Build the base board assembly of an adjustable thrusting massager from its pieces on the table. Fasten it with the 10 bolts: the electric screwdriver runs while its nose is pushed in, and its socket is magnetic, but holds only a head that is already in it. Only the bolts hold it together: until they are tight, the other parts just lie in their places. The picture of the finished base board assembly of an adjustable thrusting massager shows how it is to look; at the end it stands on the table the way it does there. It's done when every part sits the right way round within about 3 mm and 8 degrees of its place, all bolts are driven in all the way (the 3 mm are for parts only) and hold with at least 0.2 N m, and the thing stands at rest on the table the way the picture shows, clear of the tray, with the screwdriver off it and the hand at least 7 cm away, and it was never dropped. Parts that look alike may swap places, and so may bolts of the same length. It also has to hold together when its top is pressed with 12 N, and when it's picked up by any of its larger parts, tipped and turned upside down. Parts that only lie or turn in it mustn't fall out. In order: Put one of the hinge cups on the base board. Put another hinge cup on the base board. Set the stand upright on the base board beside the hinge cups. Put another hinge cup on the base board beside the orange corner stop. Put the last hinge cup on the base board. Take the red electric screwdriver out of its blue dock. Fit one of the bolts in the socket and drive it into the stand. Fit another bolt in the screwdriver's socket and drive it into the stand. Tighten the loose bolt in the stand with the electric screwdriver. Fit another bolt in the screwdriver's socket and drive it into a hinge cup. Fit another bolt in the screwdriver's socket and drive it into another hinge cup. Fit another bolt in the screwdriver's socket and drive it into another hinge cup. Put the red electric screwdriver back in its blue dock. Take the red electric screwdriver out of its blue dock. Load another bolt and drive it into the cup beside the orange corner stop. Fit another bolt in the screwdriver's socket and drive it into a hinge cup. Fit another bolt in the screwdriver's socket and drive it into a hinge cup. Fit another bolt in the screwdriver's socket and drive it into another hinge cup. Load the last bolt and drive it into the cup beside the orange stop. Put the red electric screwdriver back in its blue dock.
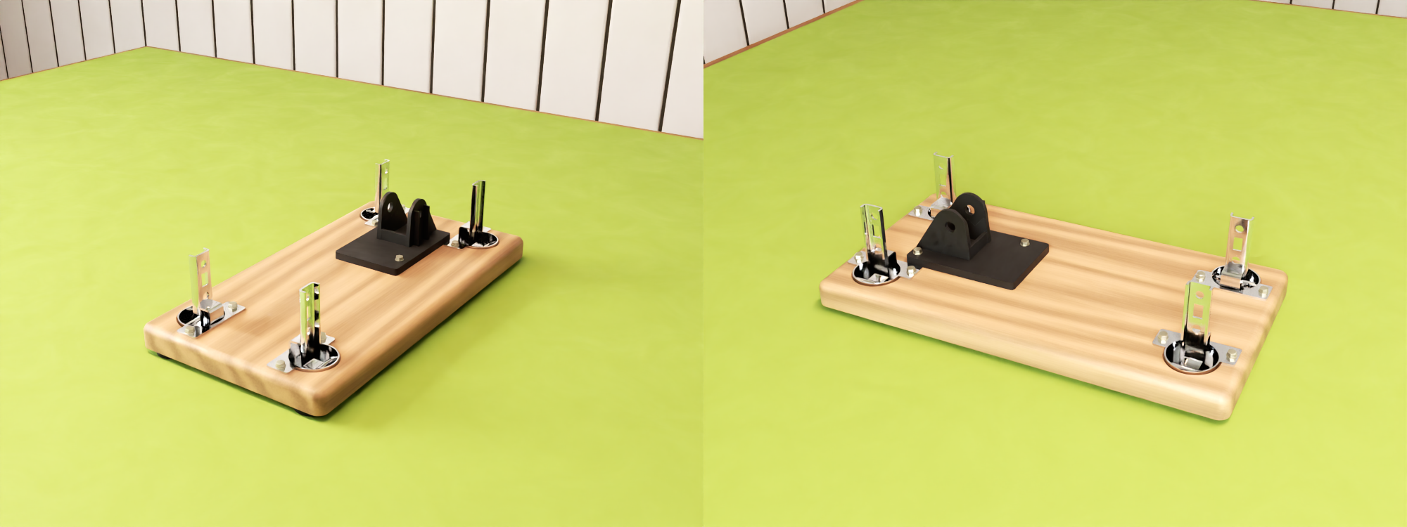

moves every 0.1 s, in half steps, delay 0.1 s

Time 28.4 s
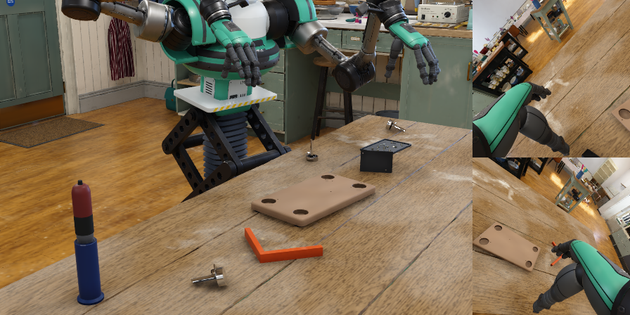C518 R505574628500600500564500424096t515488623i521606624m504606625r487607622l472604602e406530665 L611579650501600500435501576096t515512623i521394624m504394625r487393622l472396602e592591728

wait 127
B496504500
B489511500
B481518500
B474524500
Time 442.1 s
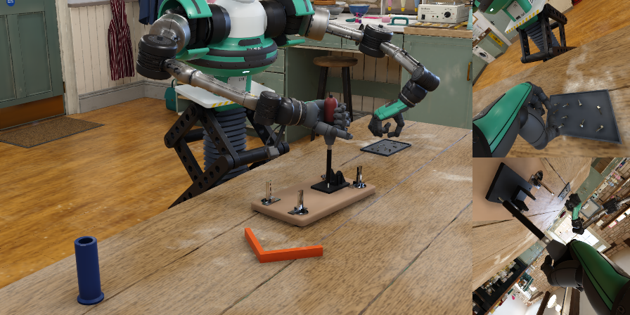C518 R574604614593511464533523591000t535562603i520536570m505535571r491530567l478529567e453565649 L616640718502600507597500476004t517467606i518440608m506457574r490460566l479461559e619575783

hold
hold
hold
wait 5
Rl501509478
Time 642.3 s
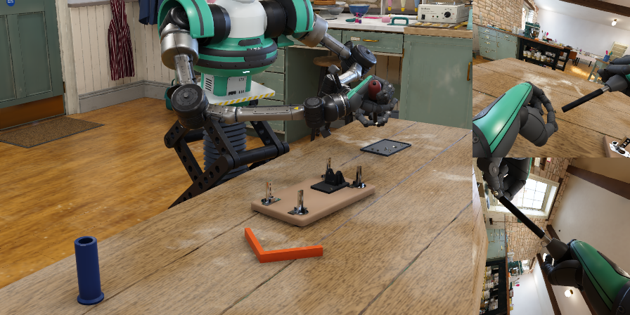C518 R607596647593517468536438570000t535564603i520537569m505535569r491531566l479529565e473601665 L601621683507556418403521507000t518460606i519447608m507456567r490458560l478459554e609596801

hold
hold
hold
Rr499510485
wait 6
Rl499510482
hold
hold
hold
Rl499510483 Lt500498499i501504497
L497498499498494504500m500500499r500500499
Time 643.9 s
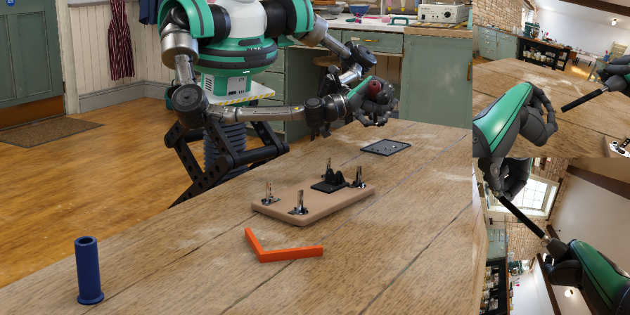C518 R607596647593517468536438570000t535564603i520537569m505535569r491531566l479529565e473601665 L601621683507556418403522507000t518460606i519447608m507456567r490458560l478459554e609596801

L496498498497488511500t500497499m500500498l500500499
L494498497498482517500r499500498
L495496498496478521500
L494496497496476521500e489522469
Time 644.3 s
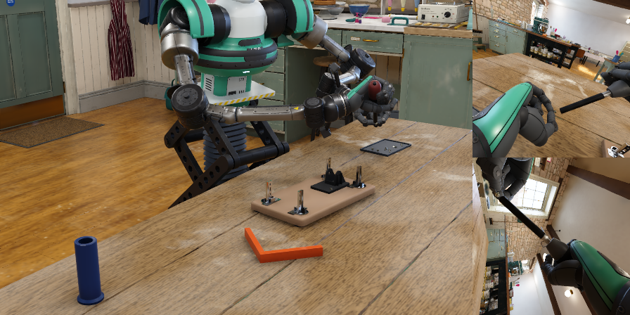C518 R607596647593517468536438570000t535564603i520537569m505535569r491531566l479529565e473601665 L601620682510556417401513497000t518459606i519447608m507456565r490458558l478459553e608598798

L494498497496478518500m500500499
L494496494496484514500
L495494496498490508500
Rm500508489 L498496497500496504500t500498499
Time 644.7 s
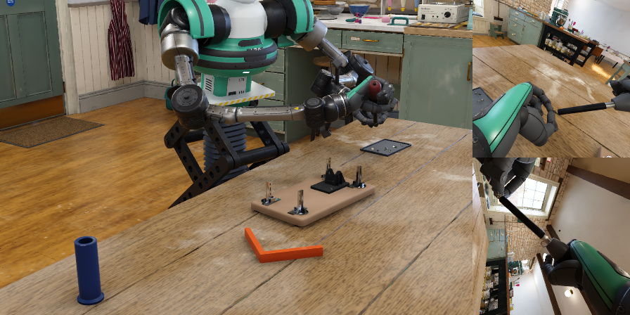C518 R607596647593517468536438570000t535564603i520537569m505535569r491531566l479529565e473601665 L600620681514554417401500483000t518459606i519447608m507456565r489458558l478459553e605603792

L498496497
L498496497
Rr498510485 L499496498499502498500
L499498498501508493500
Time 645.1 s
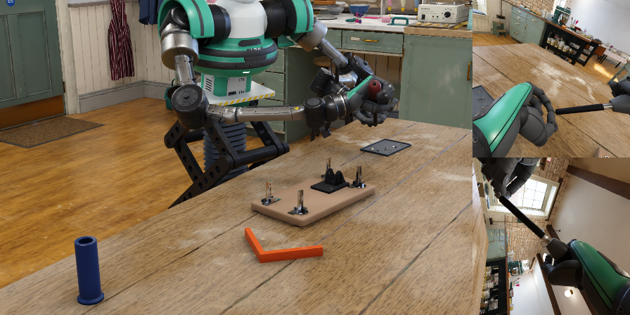C518 R607596647593517468536438570000t535564603i520537569m506536569r491531566l479529565e473601665 L600619680514555418402499482000t518459606i519447608m507456564r489458558l478459553e604603791

L500498500502514487500
L500498500502518483500
L500498500503518480500
L500498500503512473500
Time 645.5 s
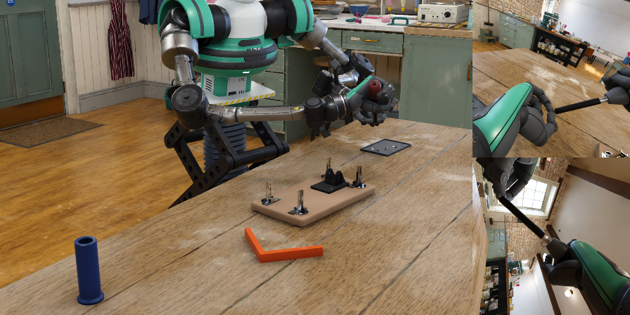C518 R607596647593517468536438570000t535564603i520537569m506536569r491531566l479529565e473601665 L600619680511555417401509492000t518460606i519447608m507456564r489458558l478459553e606601793

L500498500502502467500e501500493
Rr499510485 L498500501498494464500
L498500501497492467500
L498500501500502488500
